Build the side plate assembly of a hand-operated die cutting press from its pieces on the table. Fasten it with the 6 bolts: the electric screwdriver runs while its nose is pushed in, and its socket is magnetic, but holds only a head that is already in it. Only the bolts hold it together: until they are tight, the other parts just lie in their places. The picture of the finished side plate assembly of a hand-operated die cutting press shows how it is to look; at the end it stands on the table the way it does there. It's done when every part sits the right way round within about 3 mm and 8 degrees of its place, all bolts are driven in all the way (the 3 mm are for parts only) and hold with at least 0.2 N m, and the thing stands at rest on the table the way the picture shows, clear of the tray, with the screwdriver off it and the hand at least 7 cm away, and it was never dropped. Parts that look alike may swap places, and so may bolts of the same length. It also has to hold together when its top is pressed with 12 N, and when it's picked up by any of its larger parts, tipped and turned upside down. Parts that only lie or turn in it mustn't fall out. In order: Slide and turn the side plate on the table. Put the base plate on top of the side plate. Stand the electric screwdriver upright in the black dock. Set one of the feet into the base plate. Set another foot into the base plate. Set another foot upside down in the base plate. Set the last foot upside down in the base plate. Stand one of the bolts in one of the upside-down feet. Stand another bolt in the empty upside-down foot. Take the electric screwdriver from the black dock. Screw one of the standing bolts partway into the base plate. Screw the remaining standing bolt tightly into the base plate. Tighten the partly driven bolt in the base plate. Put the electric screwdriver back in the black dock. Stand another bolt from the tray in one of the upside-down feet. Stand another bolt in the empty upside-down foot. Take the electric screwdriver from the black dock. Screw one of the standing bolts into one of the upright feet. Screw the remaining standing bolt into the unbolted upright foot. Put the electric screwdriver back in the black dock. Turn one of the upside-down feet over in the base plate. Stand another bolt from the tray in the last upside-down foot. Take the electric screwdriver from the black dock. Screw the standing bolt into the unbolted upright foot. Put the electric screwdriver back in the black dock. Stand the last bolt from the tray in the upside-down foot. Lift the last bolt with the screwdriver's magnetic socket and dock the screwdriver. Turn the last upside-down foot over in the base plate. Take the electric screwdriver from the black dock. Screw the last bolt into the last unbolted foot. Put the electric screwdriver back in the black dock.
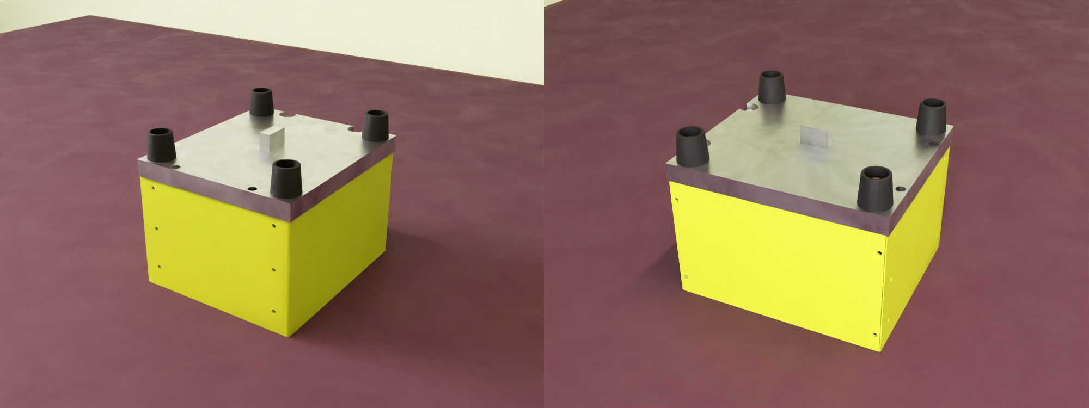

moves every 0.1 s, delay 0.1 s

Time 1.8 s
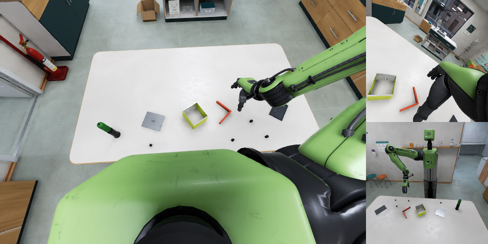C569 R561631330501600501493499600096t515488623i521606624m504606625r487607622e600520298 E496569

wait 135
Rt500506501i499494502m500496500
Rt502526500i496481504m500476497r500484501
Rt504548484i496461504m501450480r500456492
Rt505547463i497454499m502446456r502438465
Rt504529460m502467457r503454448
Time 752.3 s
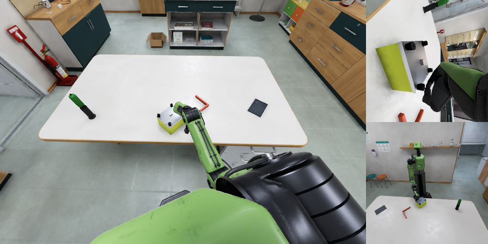C556 R502660377533574559413499550000t518541606i519554607m506544569r490541562e536636273 E478556

R499502506
R499502505
R499502503501499499500
R499500500504497498500
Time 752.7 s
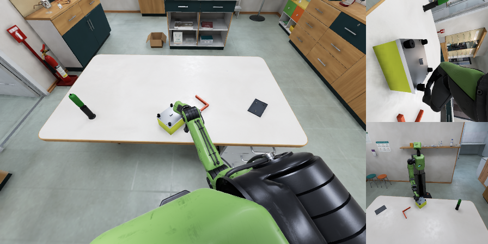C556 R502661379533574559413499550000t518541606i519554607m506544569r490541562e536635275 E478556

R499500498507495496500
R500500498509494495500
R500500499510494495500
R500501498509495496500
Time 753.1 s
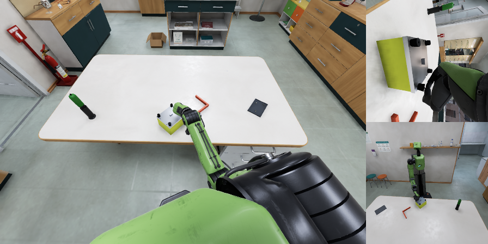C556 R502660379533565569410500543000t518541606i519554607m506544569r490541562e537636272 E478556

R499501498509495496500
R499500498510495496500
R499500498510495496500
R500500497510496496500
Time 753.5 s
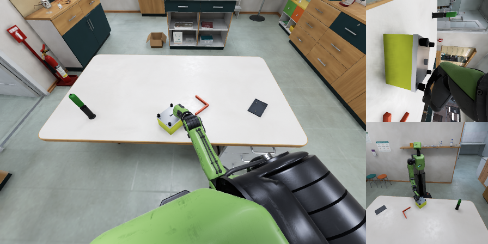C556 R501660379531553579407500536000t518541606i519554607m506544569r490541562e538637267 E478556

R500501497510496497500
R499502498510497497500
R499502498509497497500
R499501498510497497500
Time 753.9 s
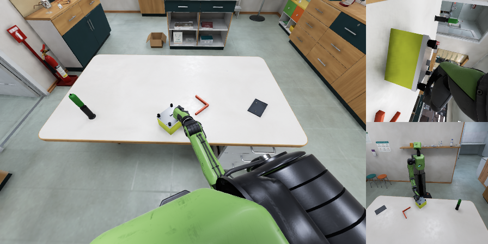C556 R501660378528539588405499531000t518541606i519554607m506544569r490541562e539637263 E478556

R500501498509498497500
R500501499505499498500
hold
hold
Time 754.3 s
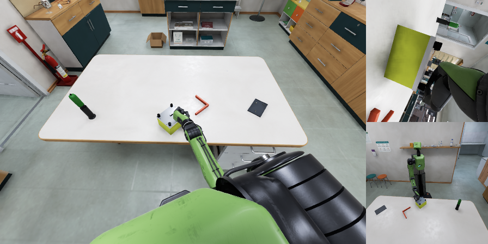C556 R501660378527529592404500528000t518541606i519554607m506544569r490541562e539638261 E478556

R500500500
hold
hold
hold
